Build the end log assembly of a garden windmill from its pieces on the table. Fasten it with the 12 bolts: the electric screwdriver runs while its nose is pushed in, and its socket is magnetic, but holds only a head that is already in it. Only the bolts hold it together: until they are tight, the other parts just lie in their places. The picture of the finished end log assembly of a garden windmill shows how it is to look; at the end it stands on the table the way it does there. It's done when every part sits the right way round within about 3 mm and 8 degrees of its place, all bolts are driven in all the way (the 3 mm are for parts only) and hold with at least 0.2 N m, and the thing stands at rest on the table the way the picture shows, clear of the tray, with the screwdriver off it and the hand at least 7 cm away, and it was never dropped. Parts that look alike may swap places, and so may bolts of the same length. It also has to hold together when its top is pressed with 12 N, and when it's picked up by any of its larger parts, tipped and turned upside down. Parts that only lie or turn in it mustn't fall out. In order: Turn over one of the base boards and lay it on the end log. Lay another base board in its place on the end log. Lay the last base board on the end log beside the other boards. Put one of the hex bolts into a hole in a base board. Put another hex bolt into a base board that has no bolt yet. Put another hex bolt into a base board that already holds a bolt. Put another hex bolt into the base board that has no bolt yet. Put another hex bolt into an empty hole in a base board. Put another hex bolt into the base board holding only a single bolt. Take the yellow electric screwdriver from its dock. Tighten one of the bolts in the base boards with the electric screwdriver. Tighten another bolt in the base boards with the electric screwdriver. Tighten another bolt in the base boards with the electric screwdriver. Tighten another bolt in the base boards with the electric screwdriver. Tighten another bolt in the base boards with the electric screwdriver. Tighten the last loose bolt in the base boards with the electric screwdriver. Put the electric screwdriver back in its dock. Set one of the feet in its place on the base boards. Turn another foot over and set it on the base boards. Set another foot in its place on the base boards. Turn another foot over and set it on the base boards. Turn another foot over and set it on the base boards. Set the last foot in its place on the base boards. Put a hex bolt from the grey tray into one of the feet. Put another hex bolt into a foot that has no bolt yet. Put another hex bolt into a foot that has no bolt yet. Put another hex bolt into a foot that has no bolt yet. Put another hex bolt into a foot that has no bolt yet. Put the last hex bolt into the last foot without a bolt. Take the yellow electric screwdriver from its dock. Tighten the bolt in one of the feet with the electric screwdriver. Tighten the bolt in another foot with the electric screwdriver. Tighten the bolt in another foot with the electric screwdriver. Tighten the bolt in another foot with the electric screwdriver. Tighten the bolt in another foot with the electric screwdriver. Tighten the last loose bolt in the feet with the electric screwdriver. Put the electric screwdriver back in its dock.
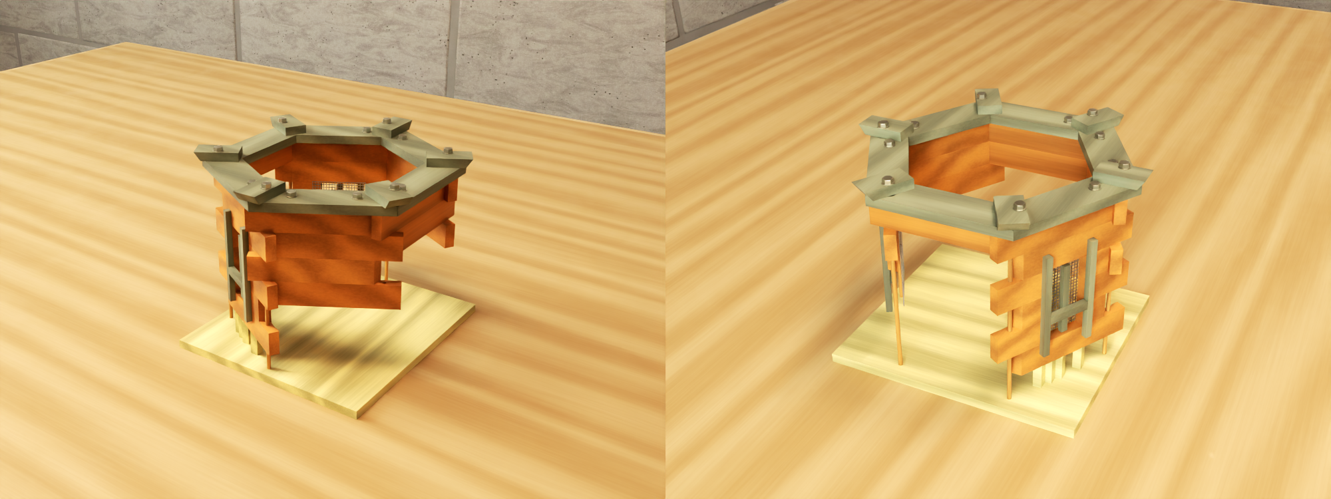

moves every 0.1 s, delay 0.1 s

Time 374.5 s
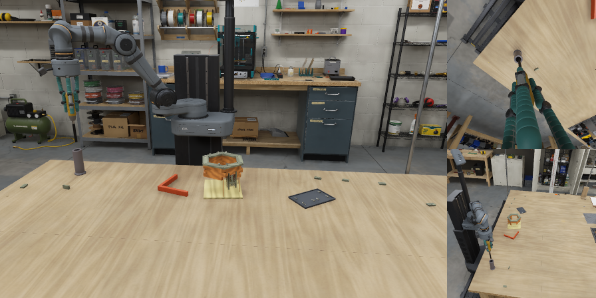C520 R343578589499600500600501490031e394518618

R529492466
R531493463
R533492463
R534491463
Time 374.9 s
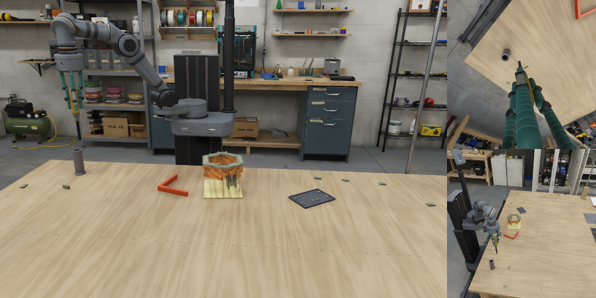C520 R354574576499600500600501490031e399518610

R535492464
R537493466
R539492468
R540492470500499500500
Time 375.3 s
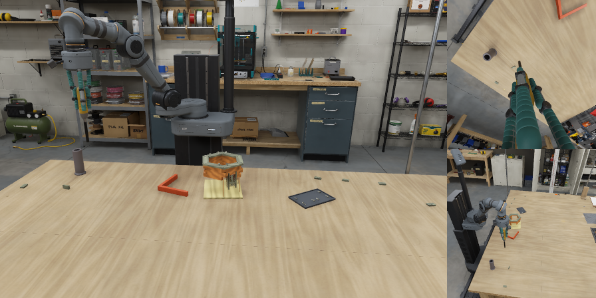C520 R369571560499600500600501490031e407519600

R541494471500497500500
R541495473500495500500
R543495476500490499500
R545496480500487499500
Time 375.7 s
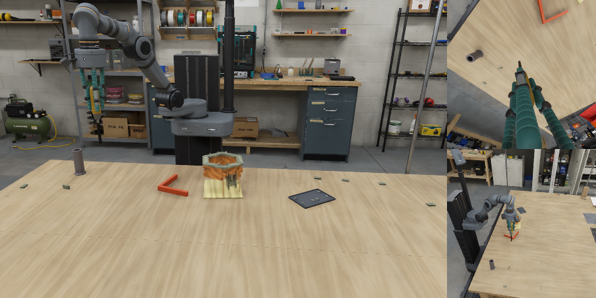C520 R387568547499600500600501494031e416520591

R546497484500486500500
R549497489499485500500e525491503
R550498494499486500500
R549499499500486499500
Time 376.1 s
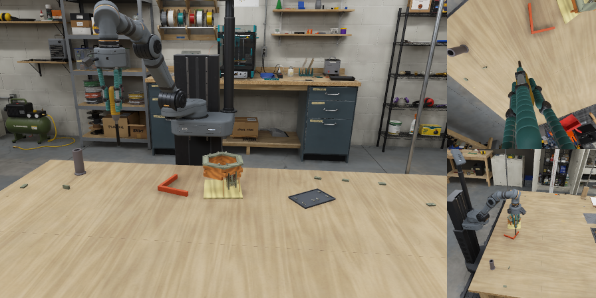C520 R407567539499600500599501516031e427518589

R551501503500486499500
R552503508500486499500
R550503514500486499500
R548503517500486499500
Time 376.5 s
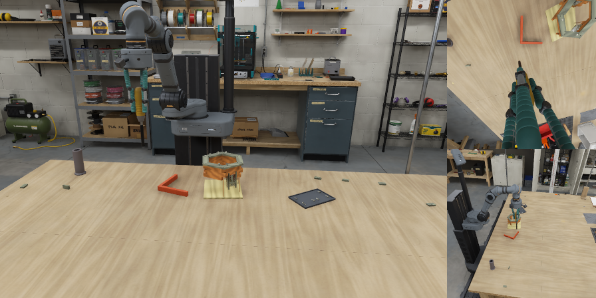C520 R429568539499600499593501536031e438512595

R546504519500486500500
R545505522500485500500
R544506526501485499500
R542506528501486499500e507495522
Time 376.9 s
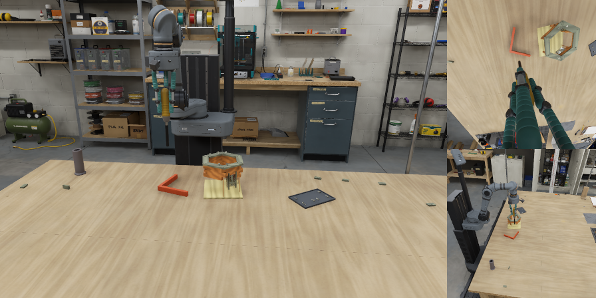C520 R450570547499600499583502556031e447508606

R541506528501486500500
R539506528501486499500
R538506528500486499500
R535505526500488499500
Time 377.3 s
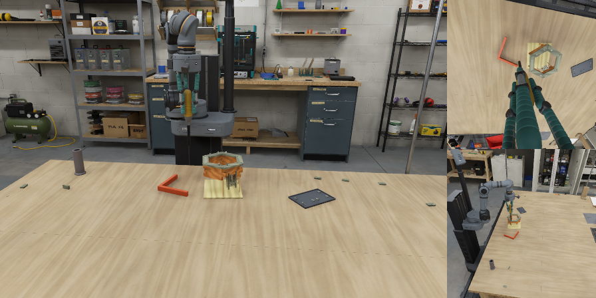C520 R468573559499600499569501572031e451506615

R531505523501489500500
R524505518501491500500
R517507511501495499500
R510506507501497499500
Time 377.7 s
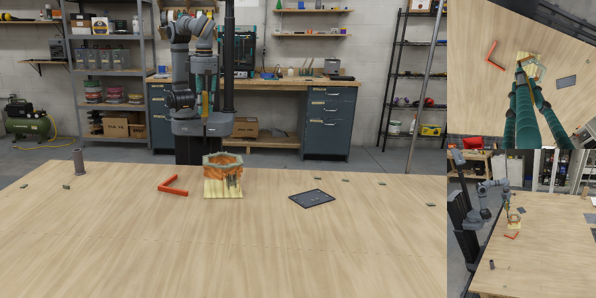C520 R482576569499600499556501583031e453506620

hold
R501500501
hold
hold
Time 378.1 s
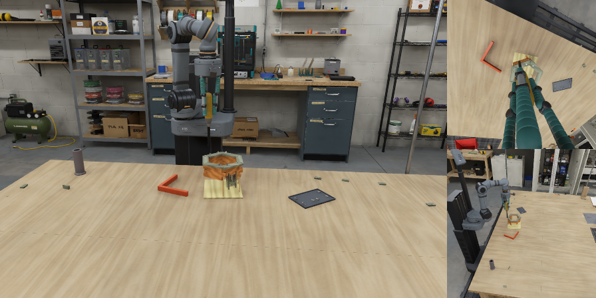C520 R485578571500600500554500584031e453506621

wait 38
R499499500
R497500496
R495500491
R494500488
R493501487
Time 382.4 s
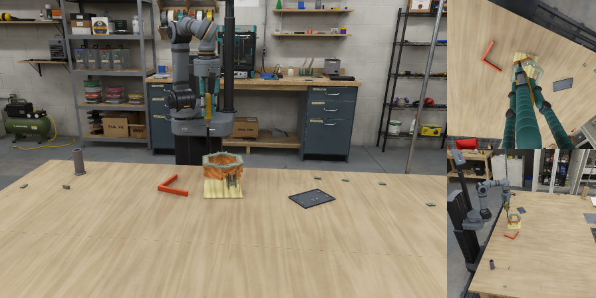C520 R484578569500600500554500584031e454506619

R494501487
R494501487
R493501487499501500500
R492501487
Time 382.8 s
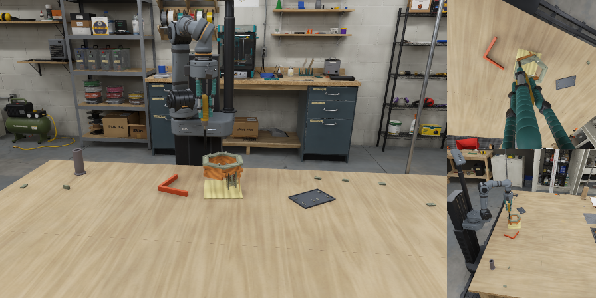C520 R481578563500600500554500584031e454506616

R493501488
R494502488
R495505490
R497509494499500501500
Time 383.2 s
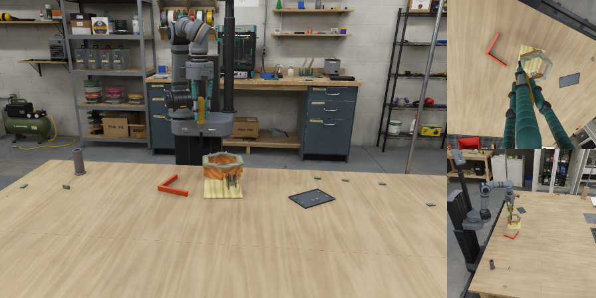C520 R478579558500600499555500584031e455506612

R498511498
R500510500
R501508501
R500506501
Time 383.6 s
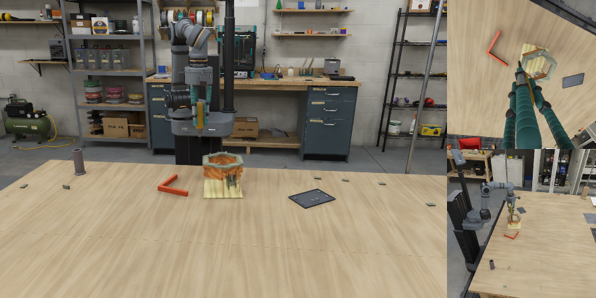C520 R477584556499600499555502584031e455506611

R501503500
R502501500
hold
R502499501
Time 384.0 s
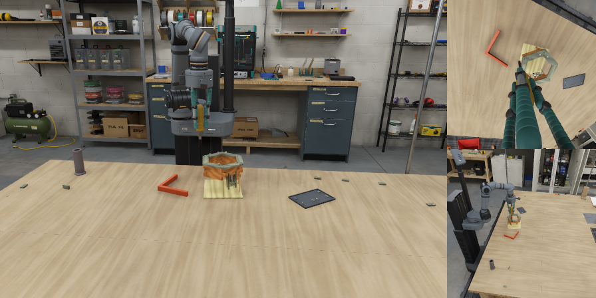C520 R477586556499600499555501584031e455507611

R503499501
R503499501
R502499500
R501499500
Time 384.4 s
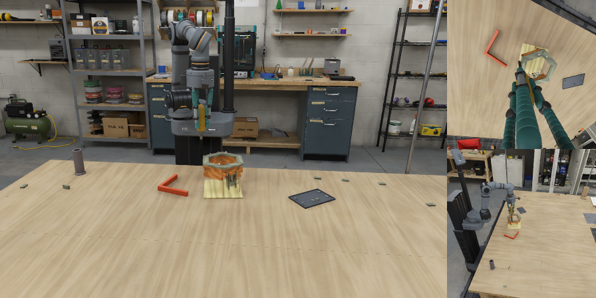C520 R478586556499600499555502584031e455507611

hold
hold
hold
hold
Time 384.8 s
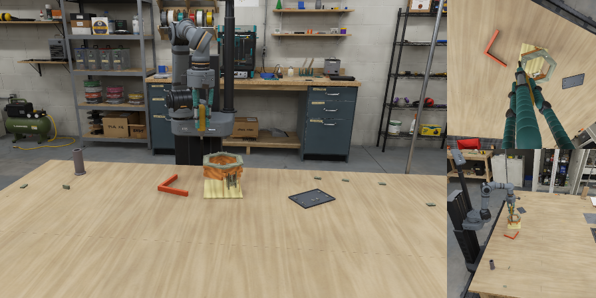C520 R478586556499600499555501584031e456507611

hold
R499499500
R498499500
R497496500
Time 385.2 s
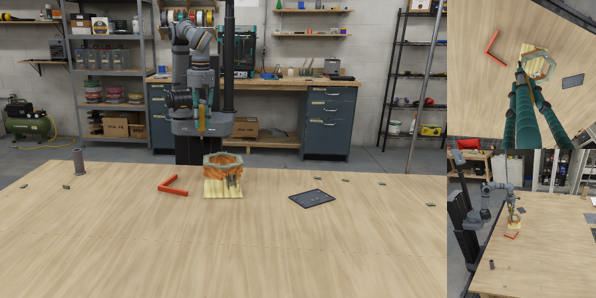C520 R478586556499600499555501584031e455507611

R497493499
R498490499
R499489500
R504487506
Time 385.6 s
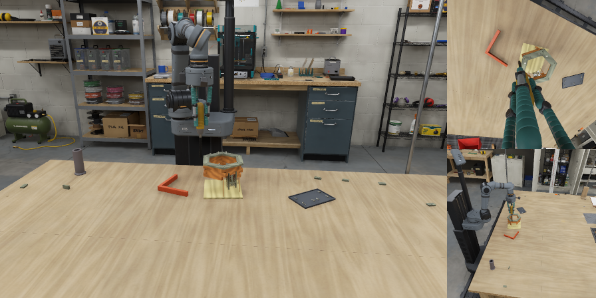C520 R477584556500600499555502584031e455506611

R510486513
R514489518
R515495519
R513499516501500500500
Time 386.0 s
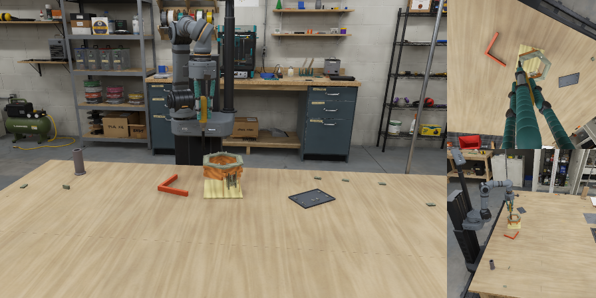C520 R481578561499600498555502584031e455506615

R509499511
R505499507
hold
hold
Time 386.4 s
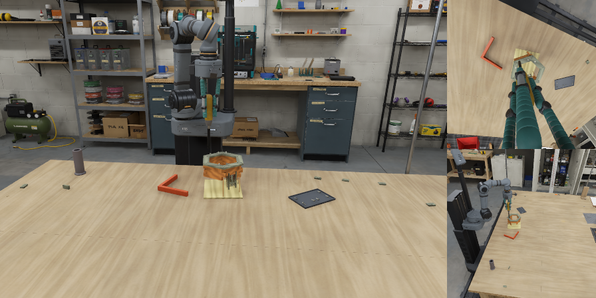C520 R485578566499600499555501584031e456506617

hold
hold
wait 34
R501501498
R502502496
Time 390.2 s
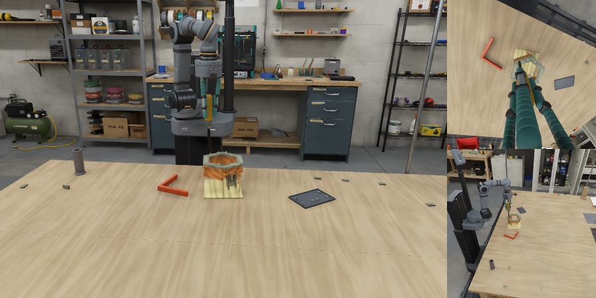C520 R485578566499600499555501584031e456506617

R502504495
R502504495
R501504497
R501504497
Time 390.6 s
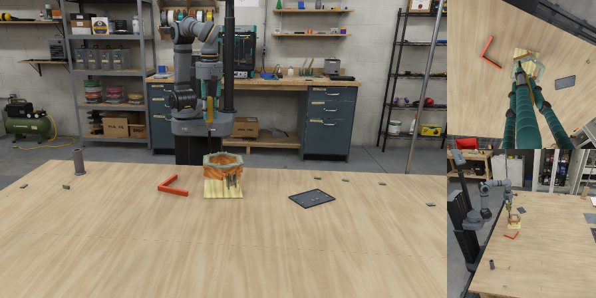C520 R486580564499600499555501584031e457506615

R501504499
R500503499
hold
hold
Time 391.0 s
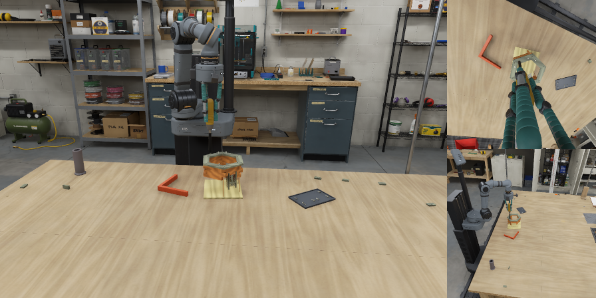C520 R486582563499600499555501584031e458506615

hold
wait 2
R500501501
R500502501
R500502500
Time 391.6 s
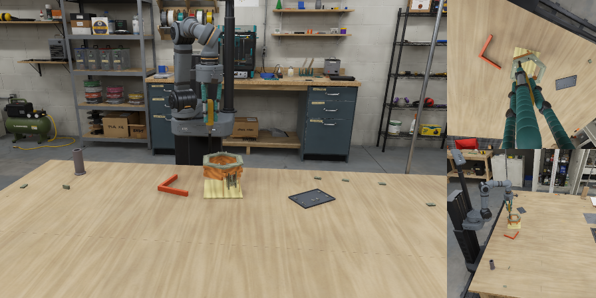C520 R486583563499600499555501584031e458506615

R500501500
hold
R500500499500500500500
hold
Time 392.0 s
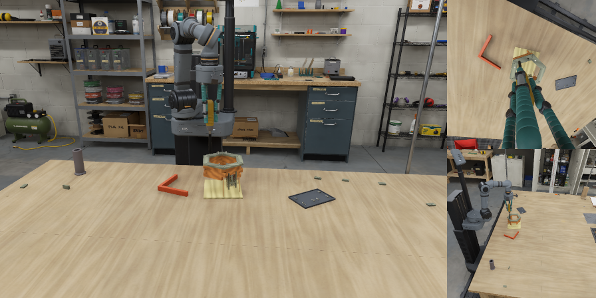C520 R486583563500600499555501584031e457506615

hold
hold
R500499500
hold
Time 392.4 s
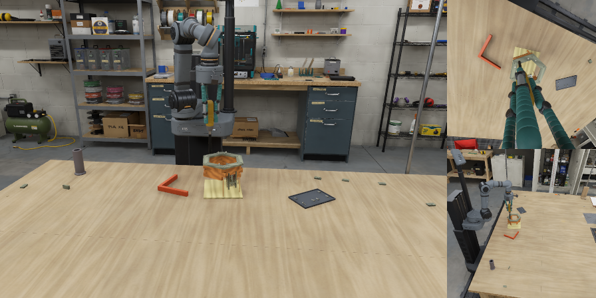C520 R486583563500600499555501584031e458506614

hold
hold
R500501500
R500503500
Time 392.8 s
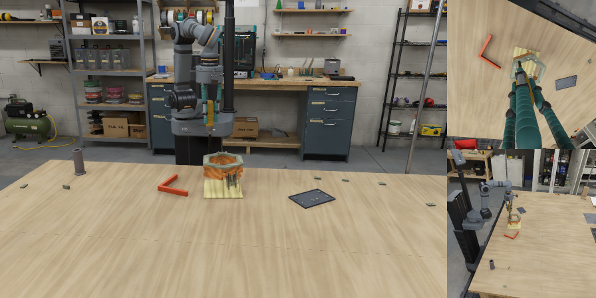C520 R486583563500600499555501584031e458506614

R500505501
R500506501
R500504500
hold
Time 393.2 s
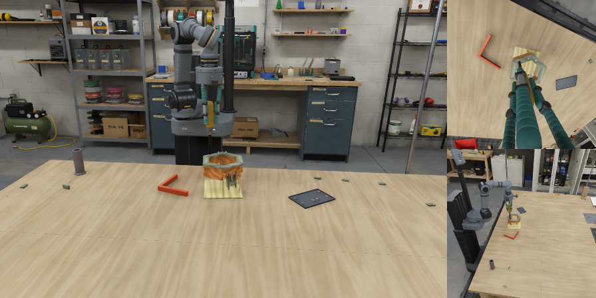C520 R486584563500600498555501584031e457506615

hold
R500504501
R500505501
hold
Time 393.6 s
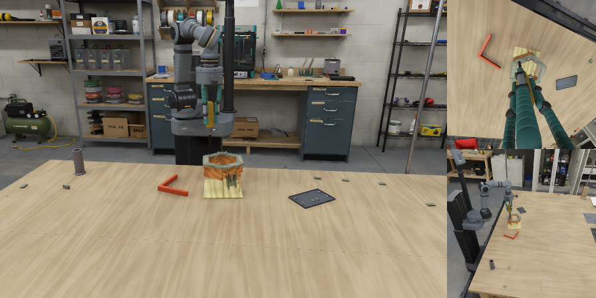C520 R486584563500600498555502584031e458506615

hold
hold
hold
hold
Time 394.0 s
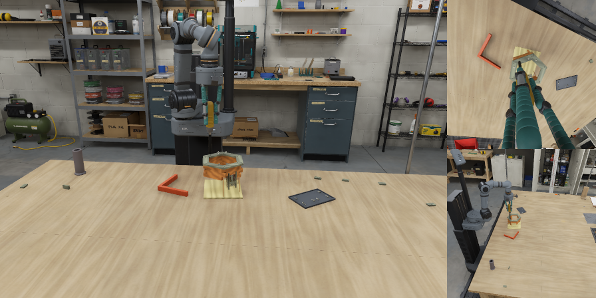C520 R486584563500600498555502584031e457506615

R500505500
hold
hold
hold
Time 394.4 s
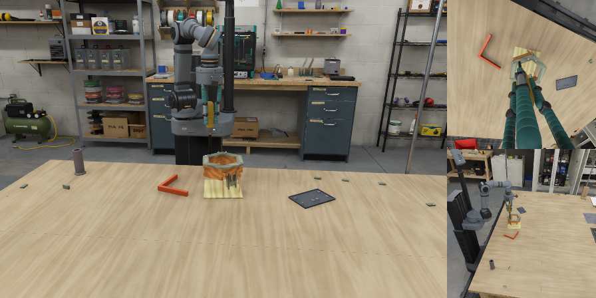C520 R486584563500600498555501584031e458506615

hold
hold
hold
R499505500
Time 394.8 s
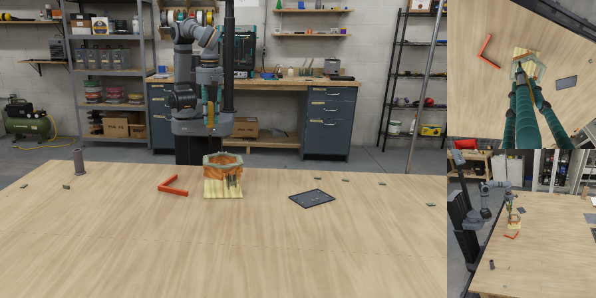C520 R486584563500600499555501584031e458506614

hold
R500506501
hold
R500507501
